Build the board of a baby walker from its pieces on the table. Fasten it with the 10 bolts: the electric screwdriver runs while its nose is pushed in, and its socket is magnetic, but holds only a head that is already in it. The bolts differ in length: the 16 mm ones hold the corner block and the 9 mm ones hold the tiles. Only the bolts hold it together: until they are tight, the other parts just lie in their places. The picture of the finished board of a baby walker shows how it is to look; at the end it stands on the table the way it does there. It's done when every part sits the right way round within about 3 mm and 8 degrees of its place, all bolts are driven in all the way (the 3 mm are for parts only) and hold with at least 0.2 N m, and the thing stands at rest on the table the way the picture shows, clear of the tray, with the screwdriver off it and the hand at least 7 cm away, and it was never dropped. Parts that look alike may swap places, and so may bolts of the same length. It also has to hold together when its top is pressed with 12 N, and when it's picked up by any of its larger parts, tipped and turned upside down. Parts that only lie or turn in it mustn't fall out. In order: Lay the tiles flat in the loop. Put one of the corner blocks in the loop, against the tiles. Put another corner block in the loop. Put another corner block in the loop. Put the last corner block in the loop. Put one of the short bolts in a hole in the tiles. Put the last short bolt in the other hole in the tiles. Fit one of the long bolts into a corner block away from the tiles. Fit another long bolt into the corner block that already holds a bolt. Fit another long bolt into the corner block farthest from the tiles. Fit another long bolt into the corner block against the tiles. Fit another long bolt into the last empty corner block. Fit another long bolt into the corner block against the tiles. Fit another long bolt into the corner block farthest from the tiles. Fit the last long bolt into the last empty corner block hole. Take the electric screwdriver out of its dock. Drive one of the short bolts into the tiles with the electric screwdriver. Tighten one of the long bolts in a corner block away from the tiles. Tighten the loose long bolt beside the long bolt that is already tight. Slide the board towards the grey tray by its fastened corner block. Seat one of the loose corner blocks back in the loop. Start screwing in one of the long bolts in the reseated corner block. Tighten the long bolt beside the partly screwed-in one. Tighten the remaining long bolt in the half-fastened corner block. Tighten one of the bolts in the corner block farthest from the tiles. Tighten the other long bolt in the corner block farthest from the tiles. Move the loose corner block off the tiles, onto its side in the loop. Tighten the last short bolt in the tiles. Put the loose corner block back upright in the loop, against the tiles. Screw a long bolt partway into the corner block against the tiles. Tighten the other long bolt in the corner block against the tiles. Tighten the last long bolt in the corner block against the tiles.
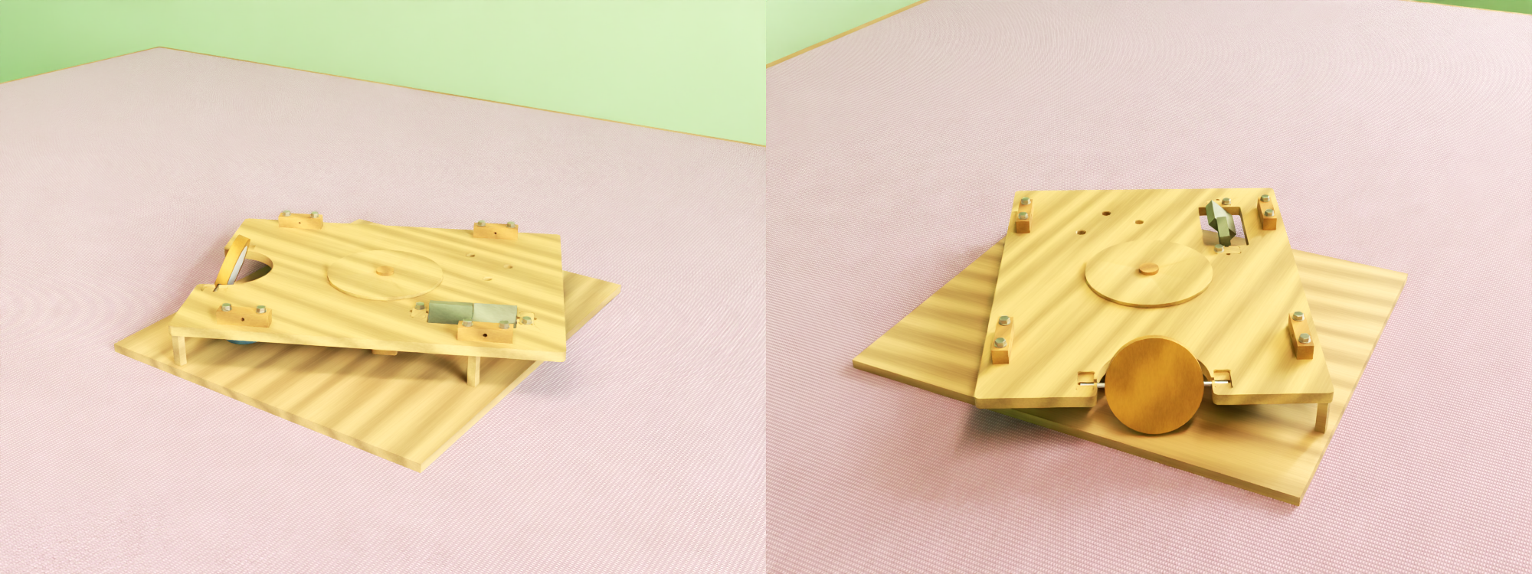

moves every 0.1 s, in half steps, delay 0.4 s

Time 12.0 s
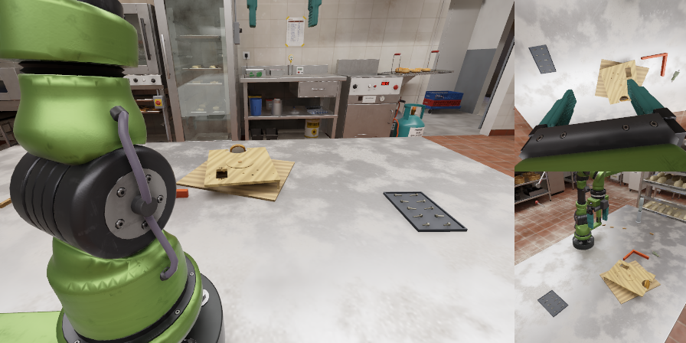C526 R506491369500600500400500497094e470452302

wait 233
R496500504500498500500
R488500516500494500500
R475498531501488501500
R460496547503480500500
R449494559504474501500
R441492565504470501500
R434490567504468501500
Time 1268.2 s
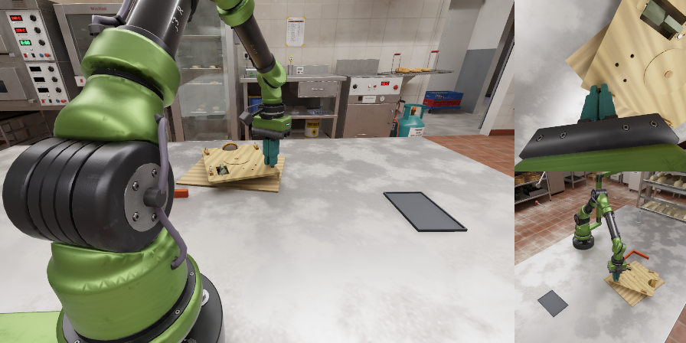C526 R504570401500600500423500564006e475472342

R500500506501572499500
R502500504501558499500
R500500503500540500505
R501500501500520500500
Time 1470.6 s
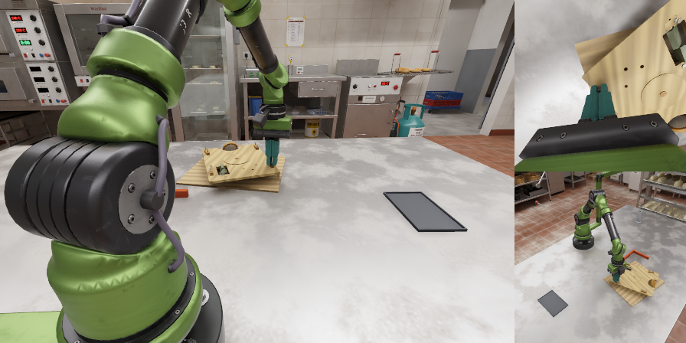C526 R505571402500600501403500524005e479472341

hold
R500500500
hold
hold
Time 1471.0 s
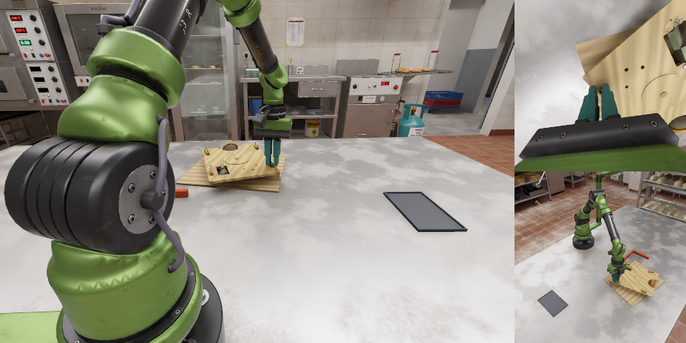C526 R505571402500600500403500524011e479472341

hold
hold
hold
hold
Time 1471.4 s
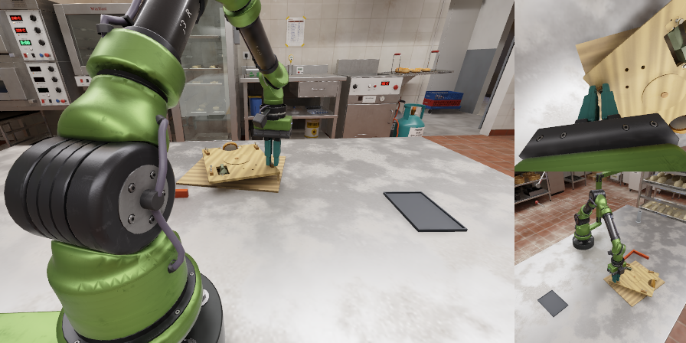C526 R505571402500600500403500524011e479472341

hold
hold
hold
hold
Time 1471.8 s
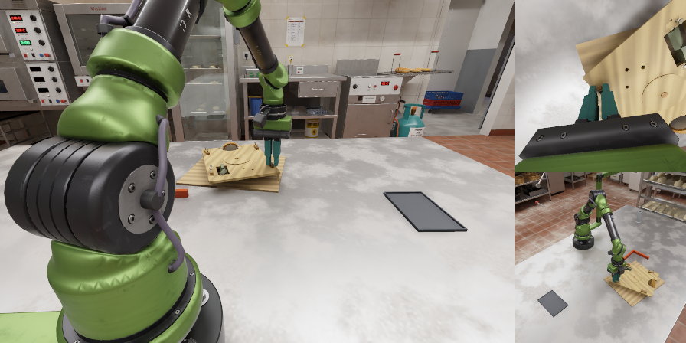C526 R505571402500600500403500524011e479472341

hold
hold
hold
hold
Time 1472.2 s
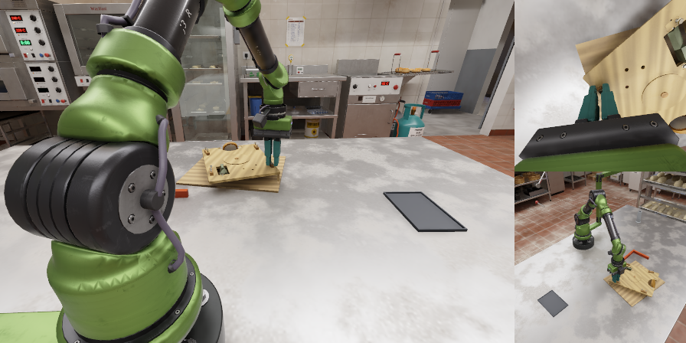C526 R505571402500600500403500524011e479472341

hold
hold
R500498500
R499496501500496500500
R499498501500490500500
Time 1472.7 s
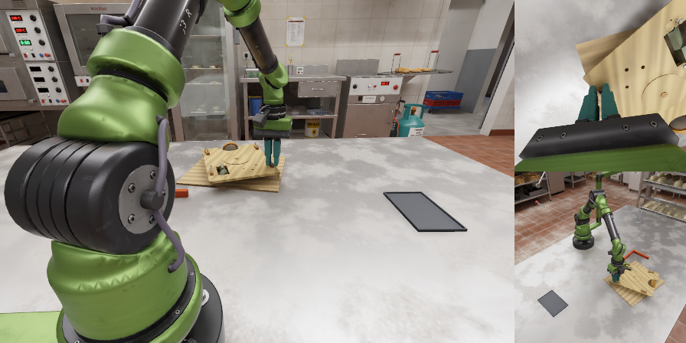C526 R505571402500600500403500524011e479472341

R500500500500482500500
R501502499500472500500
R500502500500464500500
R500500500500462500500
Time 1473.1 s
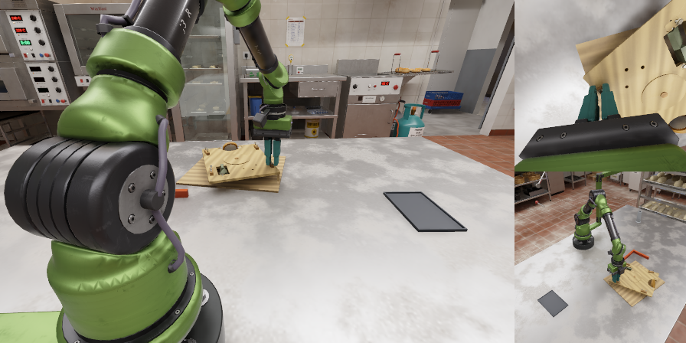C526 R505571402500600500403500523011e479472341

R501500501500462500500
R500500500500462500500
R500500500500464500500
R497500500500472500500
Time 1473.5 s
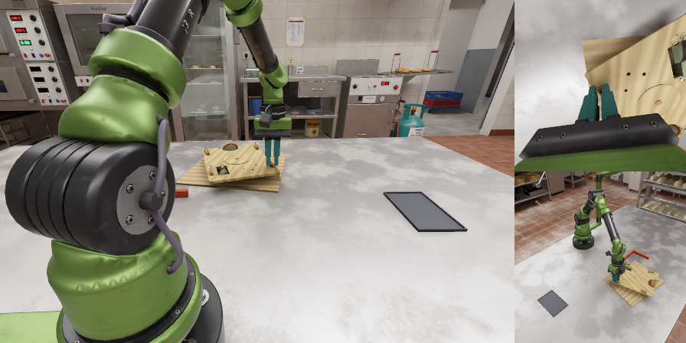C526 R505571402500600500400500504011e480472341

R500500500500482500500
hold
R500500500500498500500
hold
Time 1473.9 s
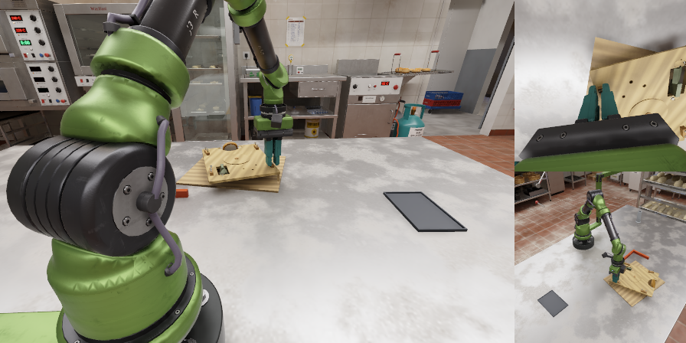C526 R505571402500600500403500476011e482472340

R500500500
hold
hold
R500500500500500500489
hold
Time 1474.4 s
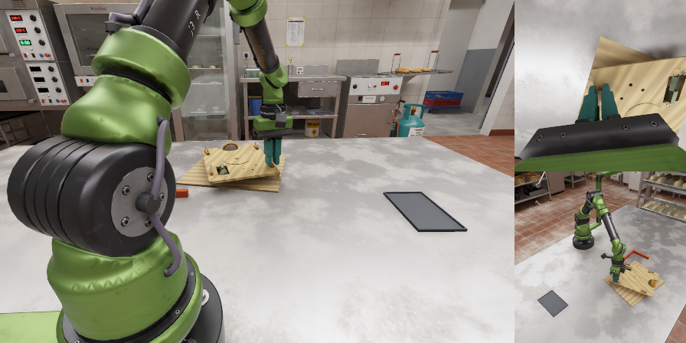C526 R505571402500600500405500468011e482472340

hold
hold
hold
hold
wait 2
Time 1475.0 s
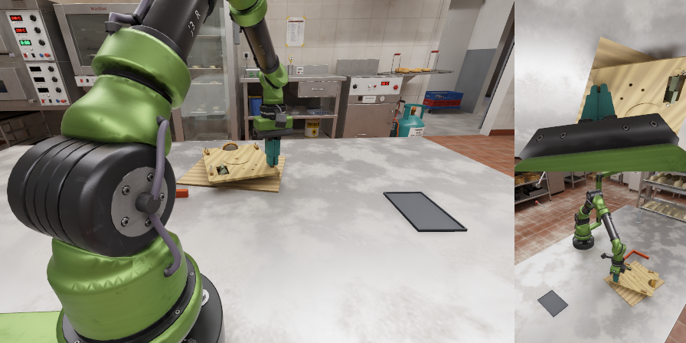C526 R505571402500600500405500468005e482472340

hold
hold
hold
R500500500500502500500
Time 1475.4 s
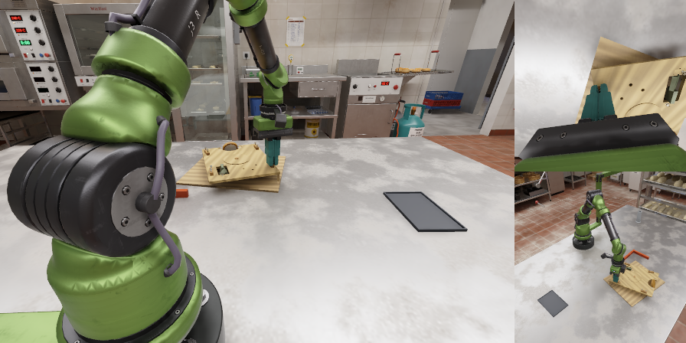C526 R505571402500600500405500468005e482472340

R500500500500514500500
R500500500500526500500
R500500500500532500500
R500500500500530500500
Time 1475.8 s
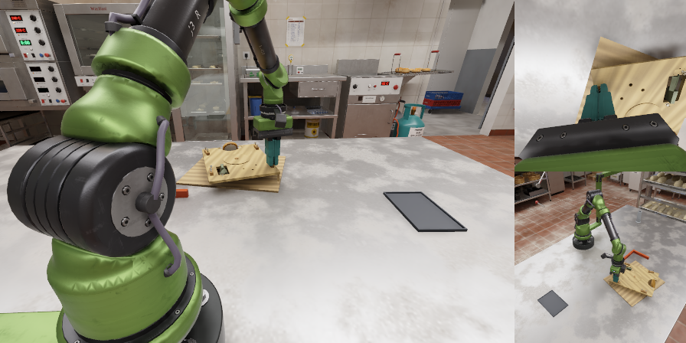C526 R505571402500600500405500468005e482472340

R501500499500520500500
hold
hold
hold
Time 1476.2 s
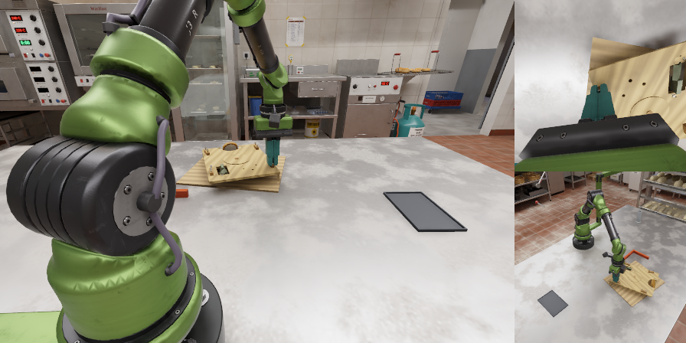C526 R505571402500600500401500486005e481472340

hold
hold
hold
hold
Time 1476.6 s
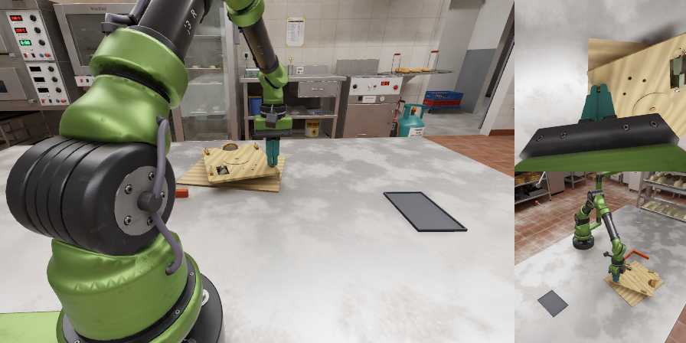C526 R505571402500600500400500492005e481472340

hold
hold
hold
hold
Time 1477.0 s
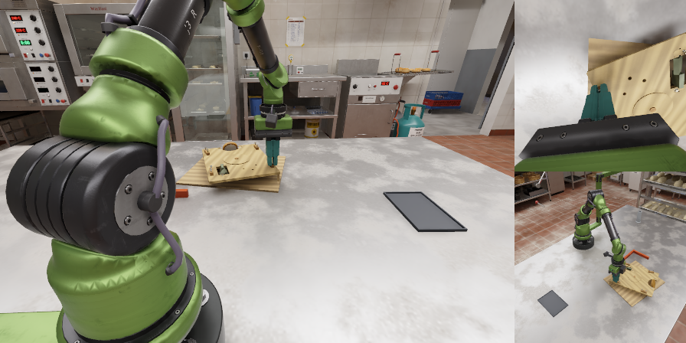C526 R505571402500600500400500492005e481472340

hold
hold
hold
R501500499500500500514
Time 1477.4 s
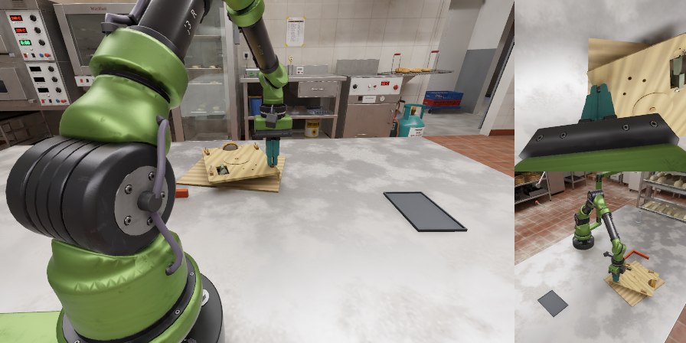C526 R505571402500600500400500492005e481472340

R501500499500500500506
hold
hold
hold
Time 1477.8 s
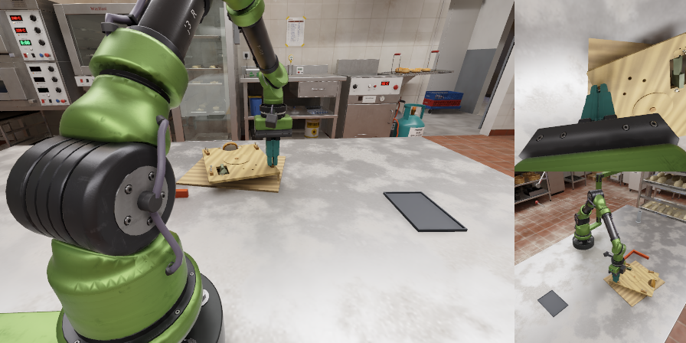C526 R505571402500600500400500492005e481472340

hold
hold
hold
hold
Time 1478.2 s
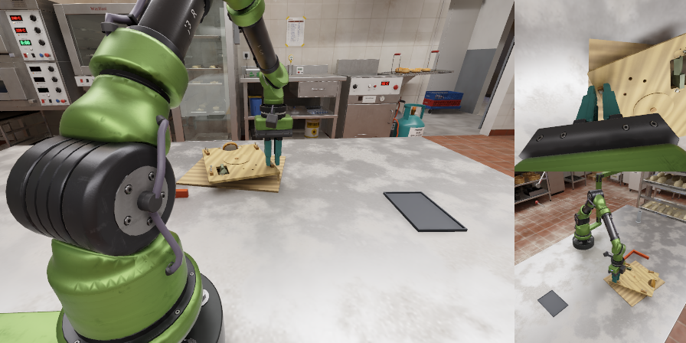C526 R505571402500600500400500492010e481472340

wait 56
R499498501
hold
R499500501500494500500
R500500500500486500500
R501500501500484500500
R501500501500484500500
R500500500500490500500
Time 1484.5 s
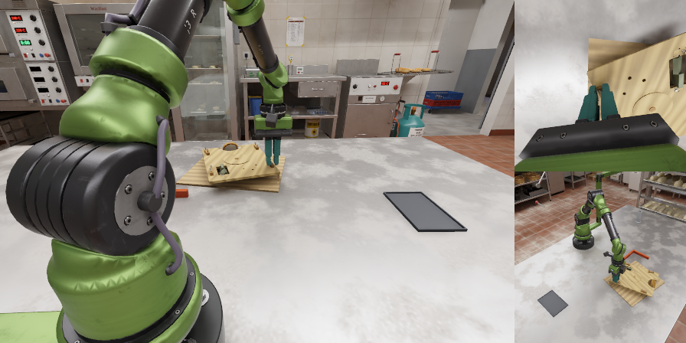C526 R505571402500600500400500491011e481472340

hold
hold
hold
hold
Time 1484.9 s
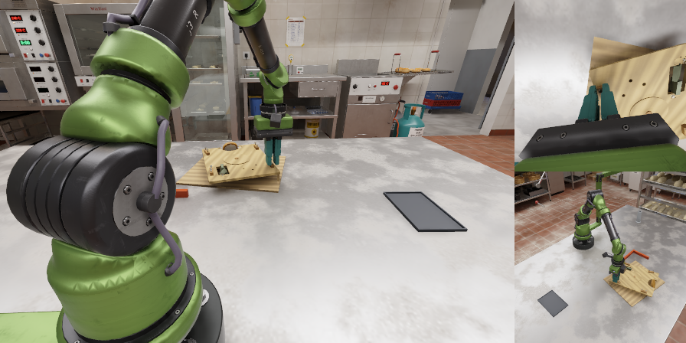C526 R505571402500600500402500480011e482472340

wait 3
R500502500
hold
R499502501
hold
R500502500
hold
hold
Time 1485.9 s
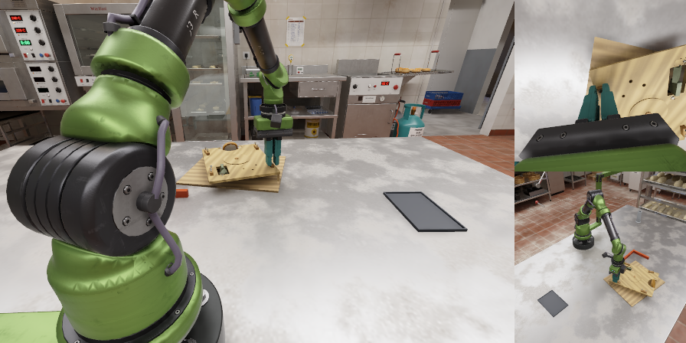C526 R505571402500600500402500480011e482472340

R500500500
hold
R501498499
hold
R500498500
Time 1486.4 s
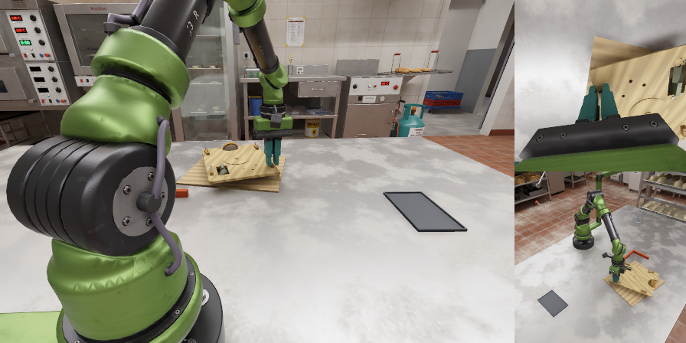C526 R505571402500600500402500480011e482472340

hold
hold
hold
R500500500500500500489
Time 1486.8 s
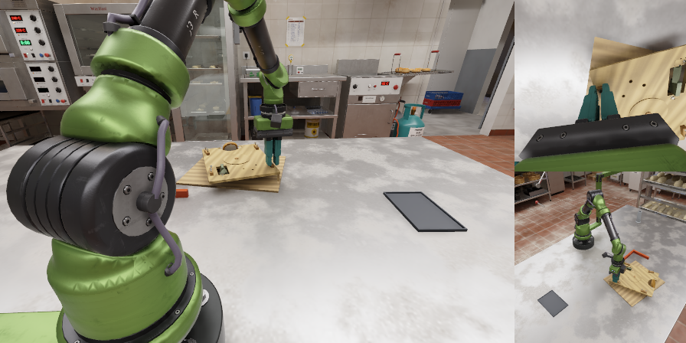C526 R505571402500600500402500480011e482472340

hold
hold
hold
hold
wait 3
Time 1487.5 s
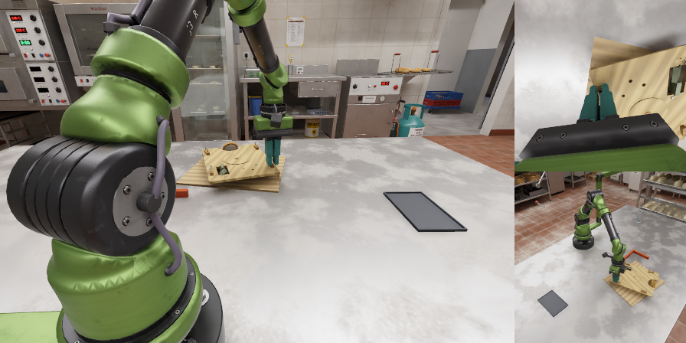C526 R505571402500600500402500480005e482472340

hold
hold
hold
hold
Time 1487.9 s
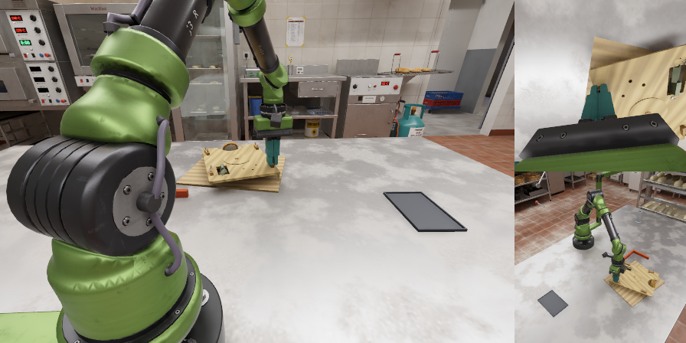C526 R505571402500600500402500480005e482472340

hold
hold
hold
hold
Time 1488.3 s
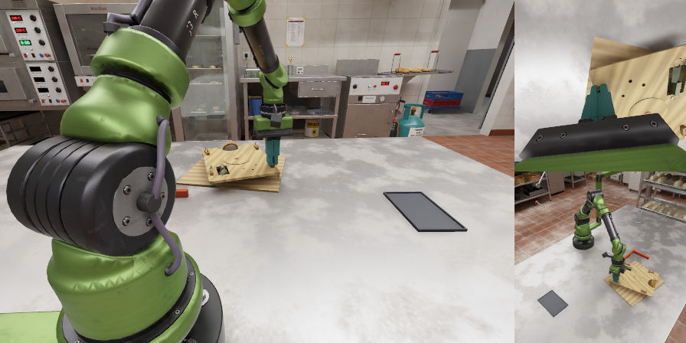C526 R505571402500600500402500480005e482472340

hold
hold
hold
hold
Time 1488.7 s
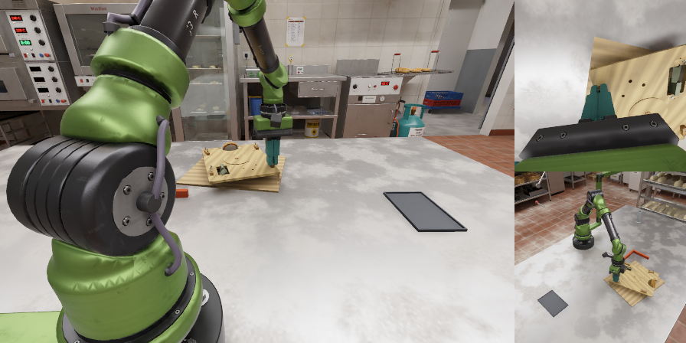C526 R505571402500600500402500480005e482472340

hold
hold
hold
R500500500500502500500
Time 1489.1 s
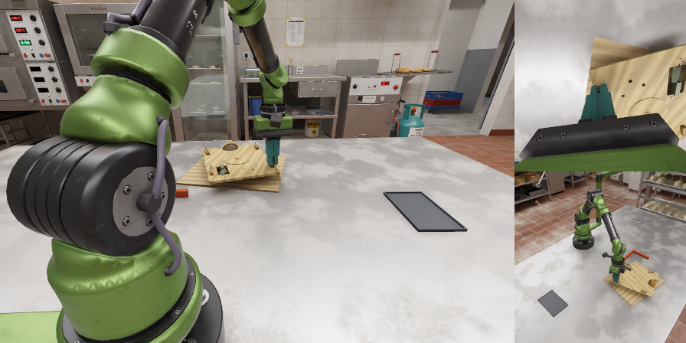C526 R505571402500600500402500480005e482472340

R500500500500504500500
R500500500500508500500
R500500500500508500500
R500500500500508500500
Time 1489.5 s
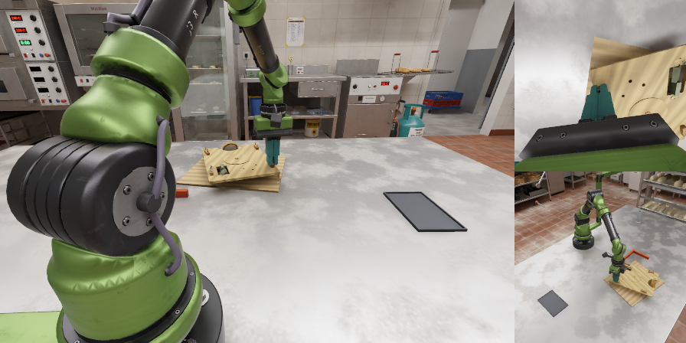C526 R505571402500600500402500480005e482472340

R500500500500508500500
R500500500500508500500
R500500500500508500500
R500500500500508500500
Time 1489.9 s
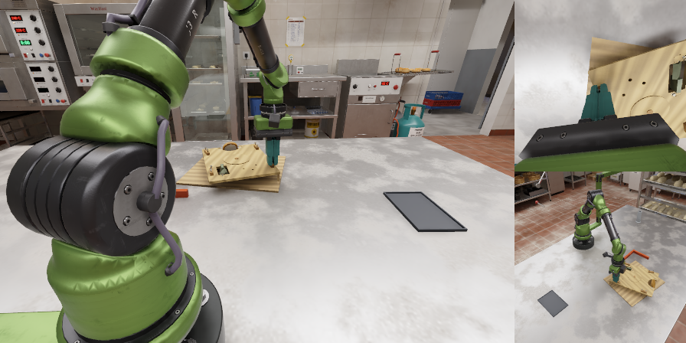C526 R505571402500600500401500485005e481472340

R500500500500508500500
R500500500500508500500
R500500500500508500500
R500500500500510500500
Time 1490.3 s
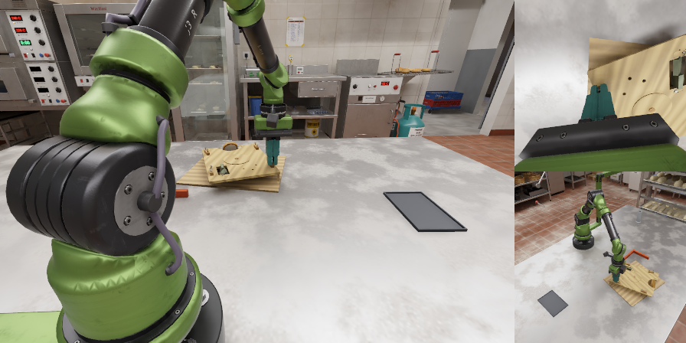C526 R505571402500600500400500490005e481472340

R500500500500510500500
R500500500500508500500
R500500500500508500500
hold
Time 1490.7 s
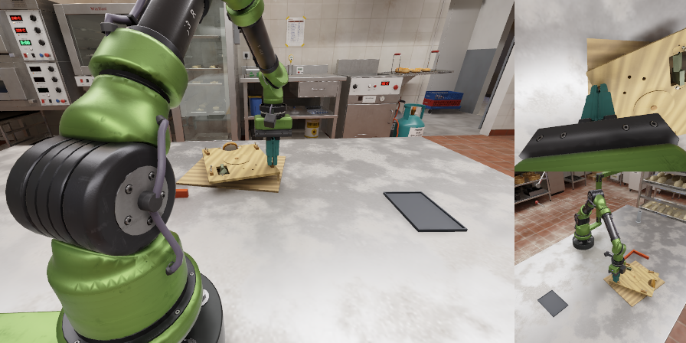C526 R505571402500600500400500496004e481472340

hold
hold
hold
hold
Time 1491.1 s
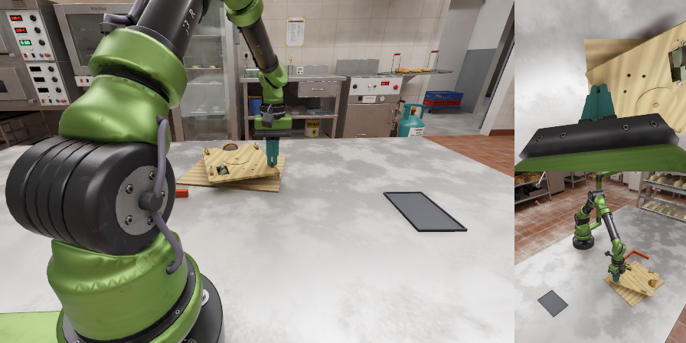C526 R505571402500600500400500502004e480472341

hold
hold
hold
hold
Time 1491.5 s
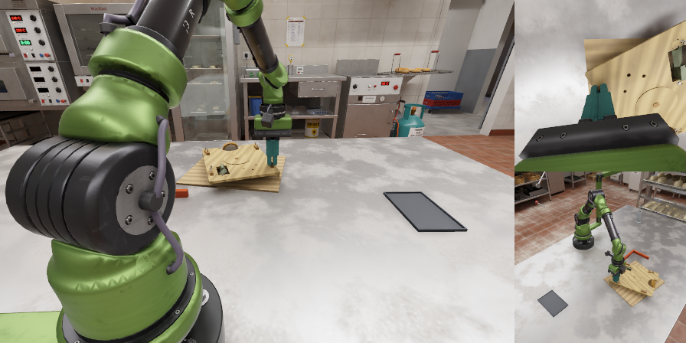C526 R505571402500600500400500502004e480472341

hold
hold
hold
hold
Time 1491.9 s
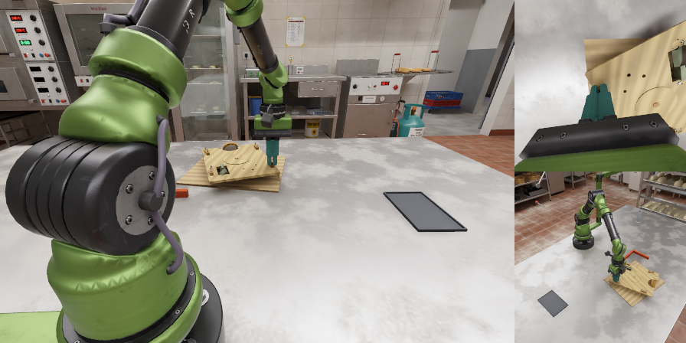C526 R505571402500600500400500502004e480472341

hold
hold
hold
R500500500500500500514
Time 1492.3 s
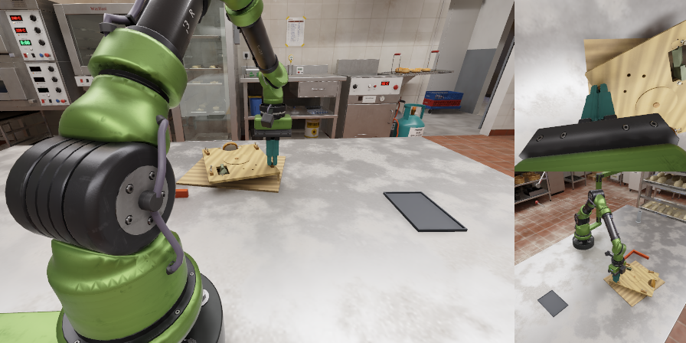C526 R505571402500600500400500502004e480472341

R500500500500500500507
hold
hold
hold
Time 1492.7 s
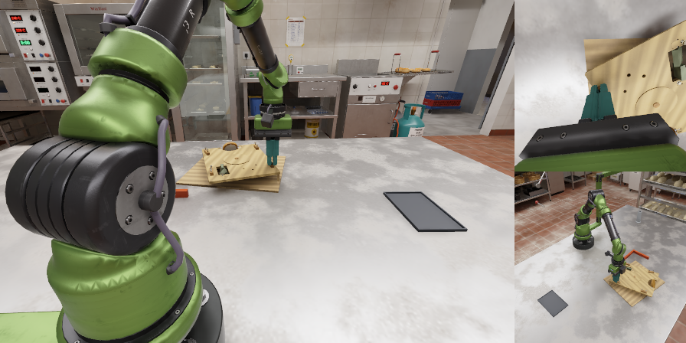C526 R505571402500600500400500502004e480472341

hold
hold
hold
hold
